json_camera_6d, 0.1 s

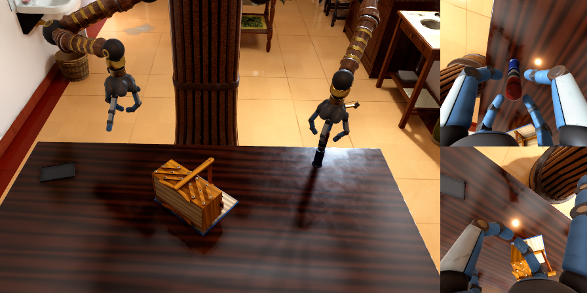R -403 -151 1573, -2 75 66, 97 16 -16, 9, tips 0 -14 163, 146 0 157, 0 14 163, -146 0 158. L 467 -53 1642, -5 74 67, 87 36 -33, 70, tips 0 45 179, 45 0 179, 0 -45 179, -44 0 179. Base. Camera 1982, 2 -75 -66
{"right": {"position": [-0.403, -0.151, 1.573], "rotation": [0.226, -0.642, 0.732, 0.974, 0.161, -0.159], "gripper": 0.009, "thumb": [0.000, -0.014, 0.163], "index": [0.146, 0.000, 0.157], "middle": [0.000, 0.014, 0.163], "ring": [-0.146, 0.000, 0.158]}, "left": {"position": [0.467, -0.053, 1.642], "rotation": [0.484, -0.566, 0.667, 0.873, 0.359, -0.329], "gripper": 0.070, "thumb": [0.000, 0.045, 0.179], "index": [0.045, 0.000, 0.179], "middle": [0.000, -0.045, 0.179], "ring": [-0.044, 0.000, 0.179]}, "base": [0.000, 0.000, 0.000]}

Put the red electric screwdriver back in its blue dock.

{"right": {"position": [-0.403, -0.151, 1.573], "rotation": [0.226, -0.643, 0.732, 0.974, 0.160, -0.160], "gripper": 0.009, "thumb": [0.000, -0.014, 0.163], "index": [0.146, 0.000, 0.158], "middle": [0.000, 0.015, 0.163], "ring": [-0.146, 0.000, 0.158]}, "left": {"position": [0.468, -0.070, 1.626], "rotation": [0.484, -0.567, 0.667, 0.873, 0.359, -0.329], "gripper": 0.070, "thumb": [0.000, 0.045, 0.179], "index": [0.045, 0.000, 0.179], "middle": [0.000, -0.045, 0.179], "ring": [-0.045, 0.000, 0.179]}, "base": [0.000, 0.000, 0.000]}
